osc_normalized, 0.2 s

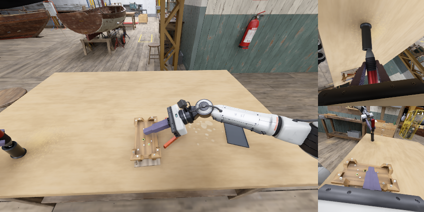R 445 40 855, -5 88 -47, 100 5 0, 0. L 392 567 917, 58 -57 -58, 80 53 28, 36. Base. Camera 152 -4 1281, 73 -2 -68, -3 -100 0

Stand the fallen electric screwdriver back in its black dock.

[0.000, 0.000, 0.000, 0.000, 0.000, 0.000, 1.00, 0.015, 0.075, 0.009, -0.137, -0.017, 0.129, 0.59, 0.000, 0.000, 0.000]
